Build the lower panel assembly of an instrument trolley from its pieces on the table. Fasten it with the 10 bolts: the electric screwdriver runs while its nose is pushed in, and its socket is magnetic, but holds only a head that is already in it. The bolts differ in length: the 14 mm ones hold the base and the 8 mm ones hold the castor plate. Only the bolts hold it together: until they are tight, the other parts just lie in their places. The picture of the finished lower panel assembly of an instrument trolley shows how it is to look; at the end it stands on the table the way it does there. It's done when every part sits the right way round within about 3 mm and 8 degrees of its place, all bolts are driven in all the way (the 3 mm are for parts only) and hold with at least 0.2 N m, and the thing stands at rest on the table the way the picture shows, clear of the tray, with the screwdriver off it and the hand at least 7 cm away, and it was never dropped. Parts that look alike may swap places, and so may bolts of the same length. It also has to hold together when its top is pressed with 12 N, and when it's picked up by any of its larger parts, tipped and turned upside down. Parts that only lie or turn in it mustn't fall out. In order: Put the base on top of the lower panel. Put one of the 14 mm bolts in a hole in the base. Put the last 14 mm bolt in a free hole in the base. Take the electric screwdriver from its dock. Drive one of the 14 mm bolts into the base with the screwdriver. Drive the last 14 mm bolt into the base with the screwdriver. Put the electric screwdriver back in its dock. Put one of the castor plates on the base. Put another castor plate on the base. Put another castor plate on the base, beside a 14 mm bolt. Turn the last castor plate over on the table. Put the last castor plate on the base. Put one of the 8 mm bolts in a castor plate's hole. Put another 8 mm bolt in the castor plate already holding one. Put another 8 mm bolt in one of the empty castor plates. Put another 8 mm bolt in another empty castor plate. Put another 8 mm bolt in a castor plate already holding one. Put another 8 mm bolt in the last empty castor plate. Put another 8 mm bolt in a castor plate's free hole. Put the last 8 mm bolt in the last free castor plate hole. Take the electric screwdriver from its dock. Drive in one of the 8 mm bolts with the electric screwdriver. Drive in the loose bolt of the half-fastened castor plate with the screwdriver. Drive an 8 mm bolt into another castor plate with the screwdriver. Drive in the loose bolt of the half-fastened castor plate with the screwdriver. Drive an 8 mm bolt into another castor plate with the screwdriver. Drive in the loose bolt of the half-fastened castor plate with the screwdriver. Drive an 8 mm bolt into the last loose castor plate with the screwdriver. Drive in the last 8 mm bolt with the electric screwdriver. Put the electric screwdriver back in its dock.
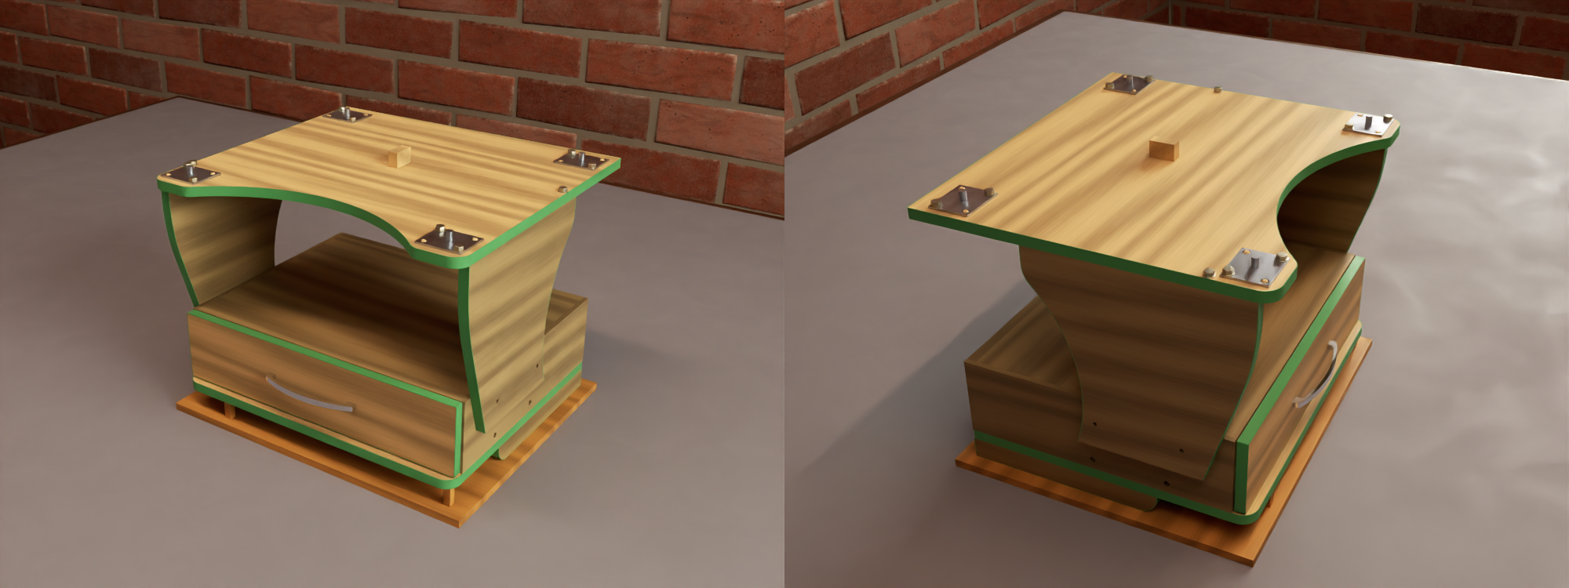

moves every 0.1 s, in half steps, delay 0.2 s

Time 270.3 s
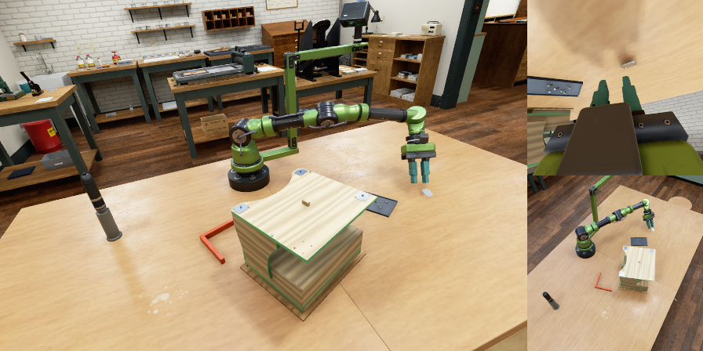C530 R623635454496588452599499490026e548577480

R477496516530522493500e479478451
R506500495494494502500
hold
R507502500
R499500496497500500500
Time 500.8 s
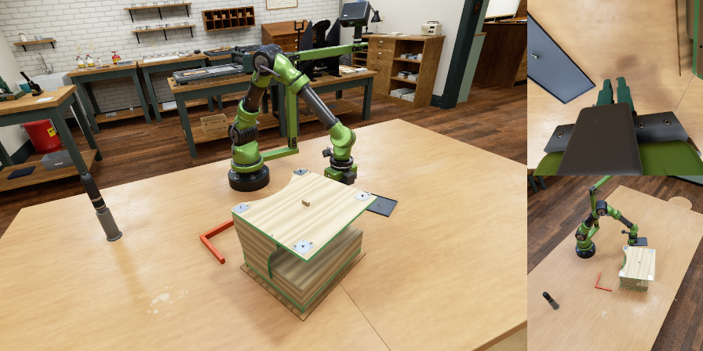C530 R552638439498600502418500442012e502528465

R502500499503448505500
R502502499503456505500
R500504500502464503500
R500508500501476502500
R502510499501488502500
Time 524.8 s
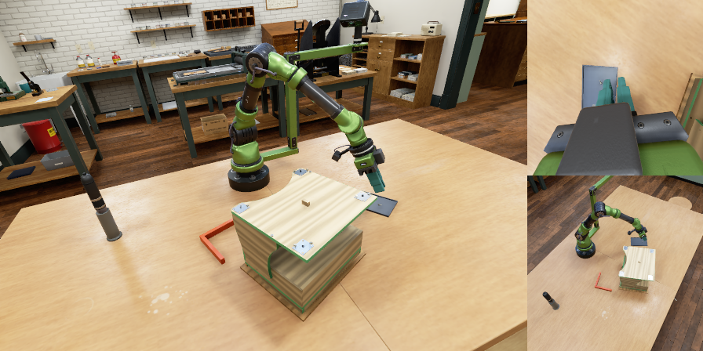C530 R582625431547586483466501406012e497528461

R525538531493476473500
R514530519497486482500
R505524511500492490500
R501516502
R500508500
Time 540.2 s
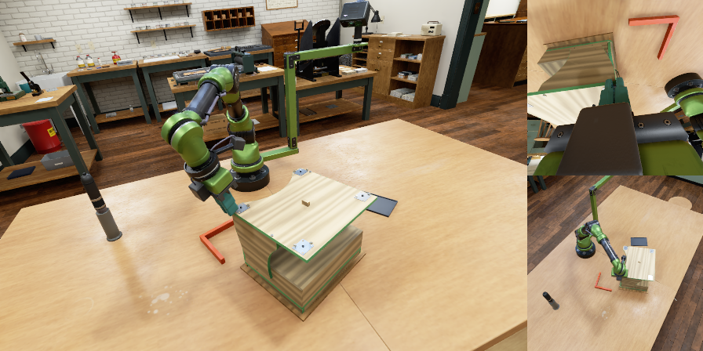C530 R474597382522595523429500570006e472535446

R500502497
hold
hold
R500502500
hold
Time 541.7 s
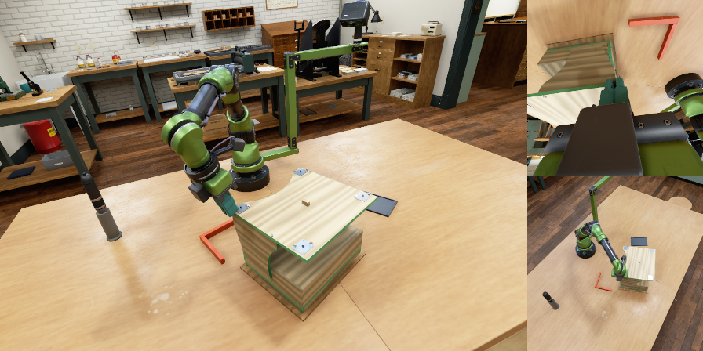C530 R474597382522595523429500570006e472535446

hold
hold
hold
hold
hold
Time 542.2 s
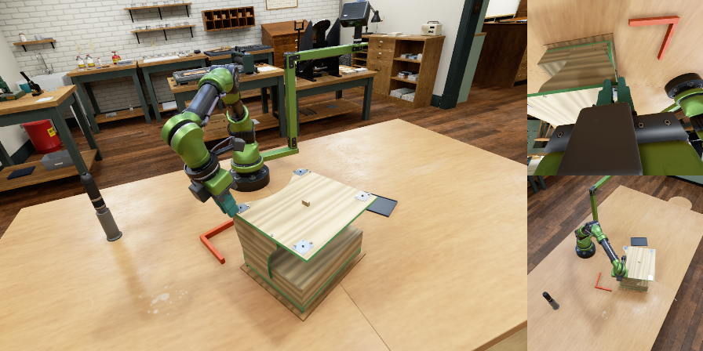C530 R474597382522595523429500570012e472535446

hold
hold
hold
hold
hold
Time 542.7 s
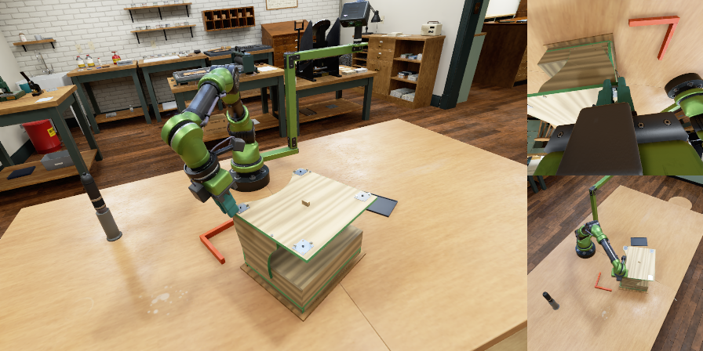C530 R474597382522595523429500570012e472535446

hold
hold
hold
hold
hold
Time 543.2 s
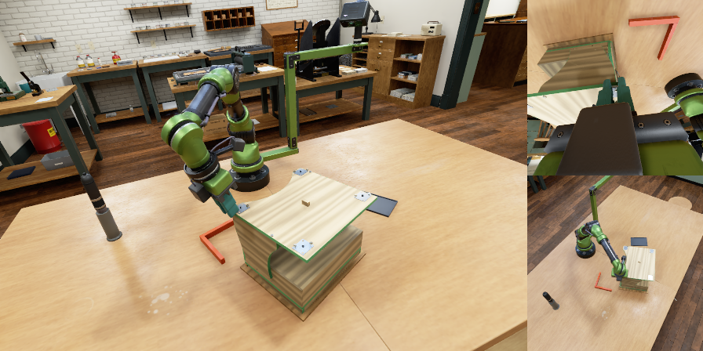C530 R474597382522595523429500570012e472535446

hold
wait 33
R500498500
R500496500
R498492501
R492486503498500501500
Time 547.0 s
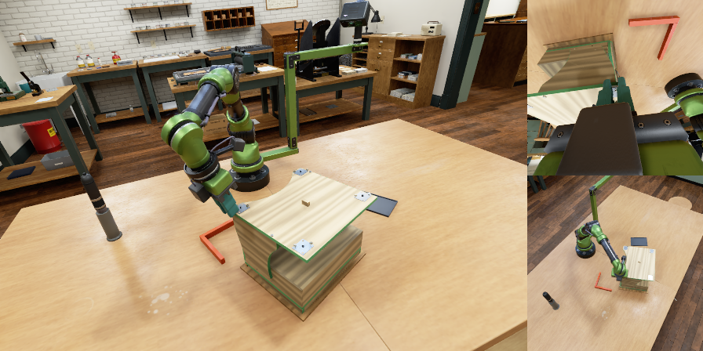C530 R474597382522595523429500570012e472535446

R481482508495502503540
R463484517493508507540
R444486525491512511540
R426492534486514515540
R412500541486516518540
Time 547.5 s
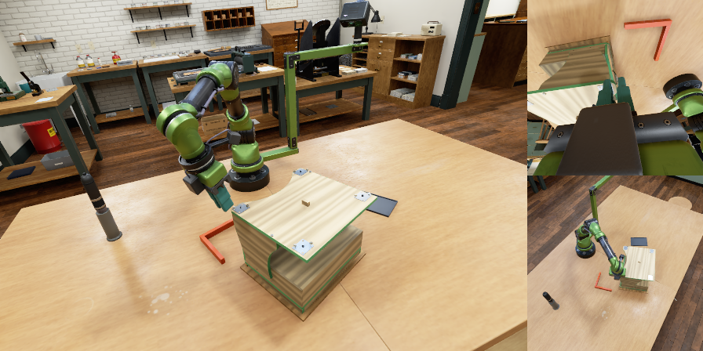C530 R468594385519596518431500573012e471530452

R405506543485518520530
R404510544485518520500
R402512546485518520500
R403512543486518522500
R405514543489518523500
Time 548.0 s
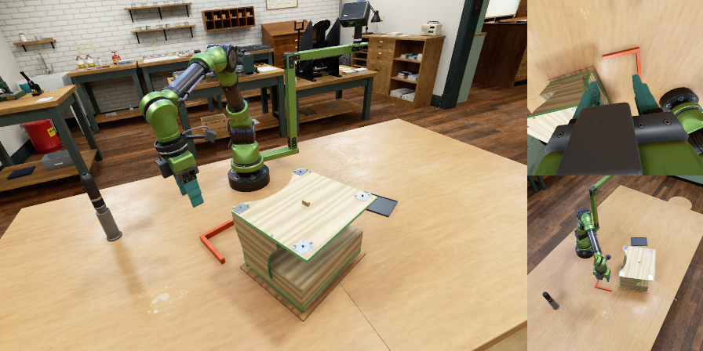C530 R443595396504600502444500583058e469521467

R405518543489518523500
R404520542489518523500
R403522543489518523500
R399524545490518524500
R402524546490518524500
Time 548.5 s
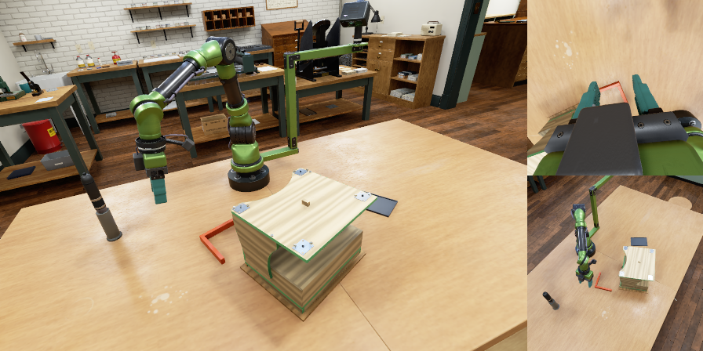C530 R417599407483598492459500591058e467519474

R404520544492518523500
R404518544493518525500
R407518545493518525500
R413518540495516523500
R426514531497512517500
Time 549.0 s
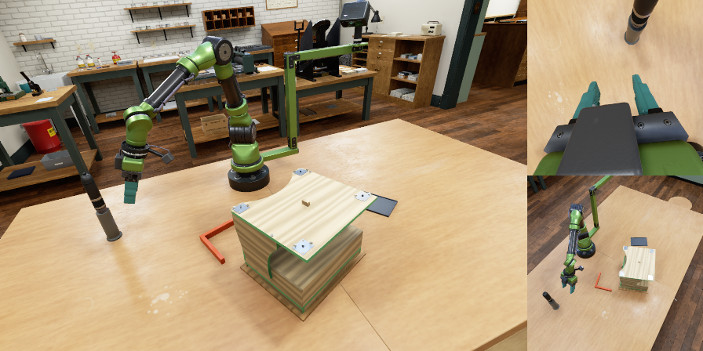C530 R391605420460591490475500597058e464519474

R445512522498508511500
R464508511499504508500
R478506504
R486504500
R493502497
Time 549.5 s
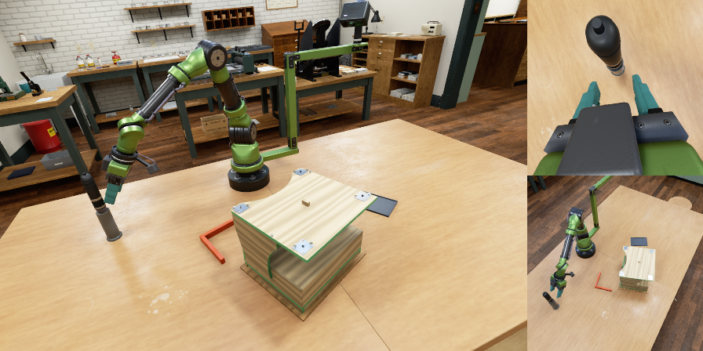C530 R375609426448585491483500599058e461522469

hold
R500500500
hold
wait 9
R494500499
R489500498
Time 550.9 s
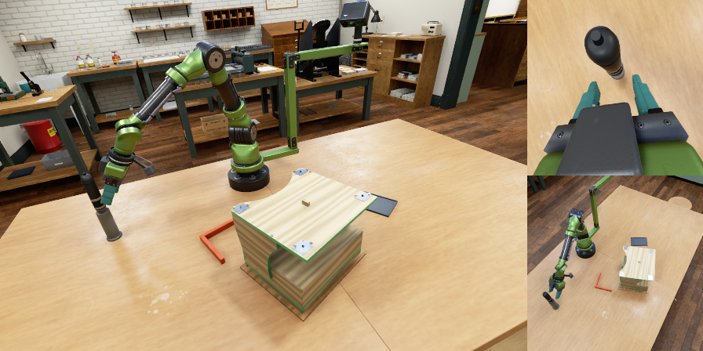C530 R374609426448585491483500599058e460522468

R484500499
R479500495
R472500495
R471500494500500500486
R474500494
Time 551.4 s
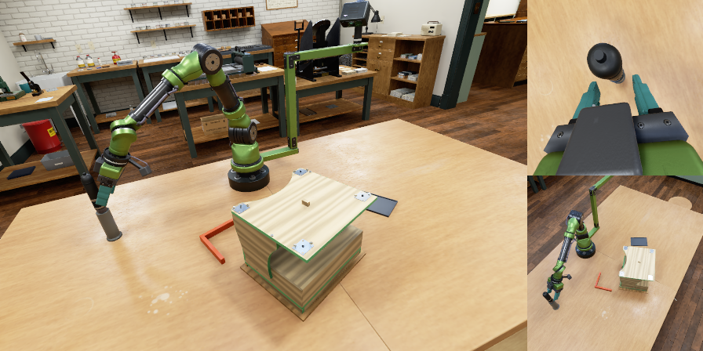C530 R369609425448585491483500599058e457524466

R479498495
R486498498
R490500500
hold
R497500500
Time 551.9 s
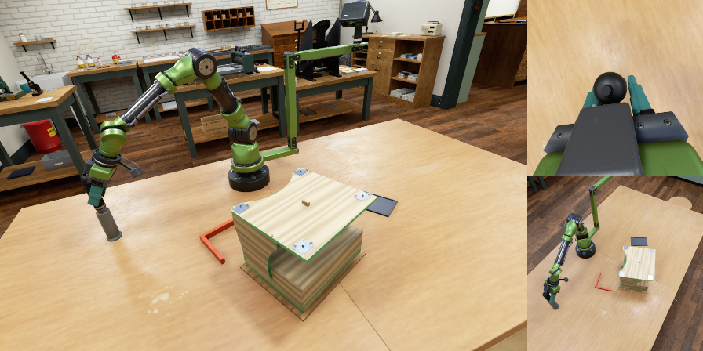C530 R364609424448585491483500599044e454525464

R499500498500500500460
R500500500500500500460
R500500500500500500490
R500500500500500500490
R500500500500500500490
hold
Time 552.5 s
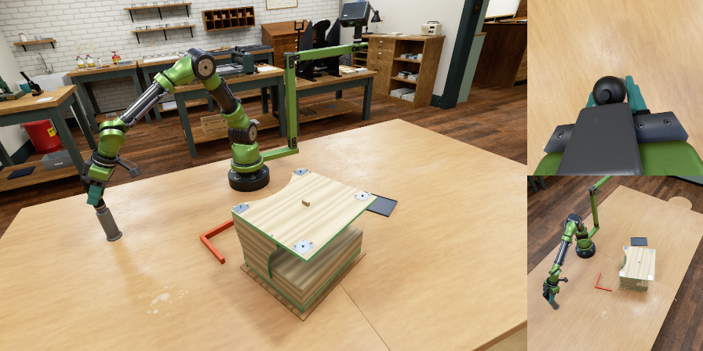C530 R363609424448585491483500599036e453526464

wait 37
R500496500
R500490500
R500476500
R500464500
R498450501
R498444501
R500440500498502501500
R502440499
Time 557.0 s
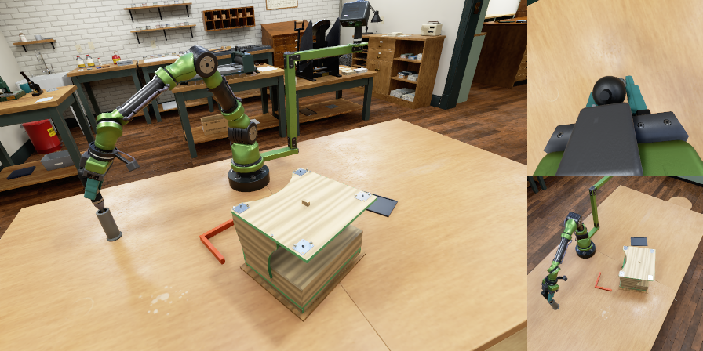C530 R363600424448585491483500599036e455523468

R502440499
R500442500
R511444495500494500500
R526450491500490500500
R547460483500482500500
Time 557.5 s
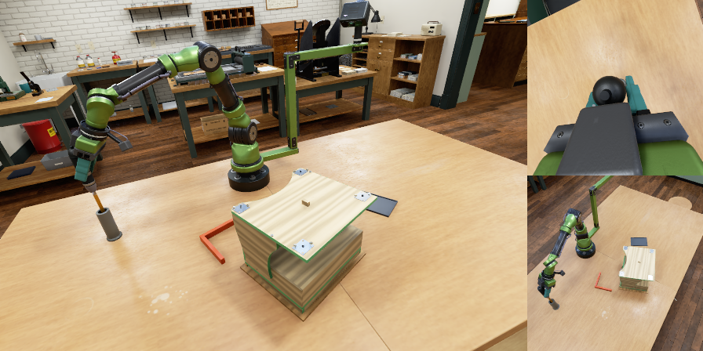C530 R364585424448585491483500599036e458521472

R566468475500474500500
R579472470501470502500
R588476464500466500500
R591478462500464500500
R594478462500464500500
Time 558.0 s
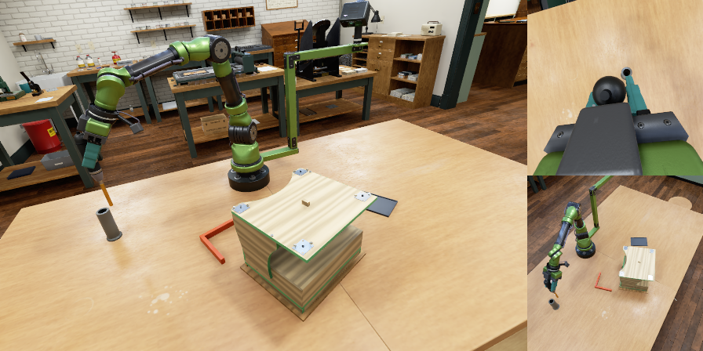C530 R380575418451585480462500593036e466517483

R596476463500464500500
R596476463499464498500
R596478463499464498500
R595480464500464500500
R596480463500464500500
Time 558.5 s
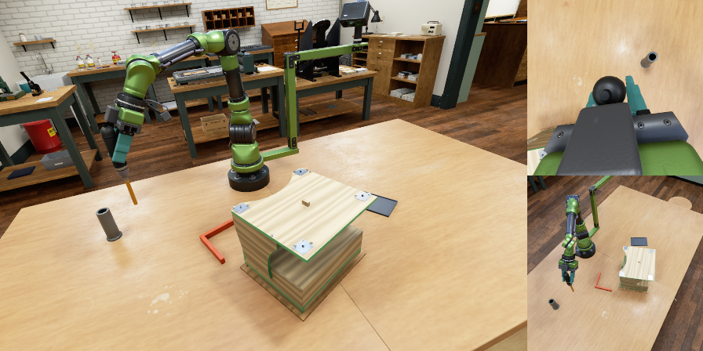C530 R406569408461585465433500575036e471515494

R601480462502464499500
R601478462500462500500
R598476464500462500500
R596476466500464500500
R596476466500464500500
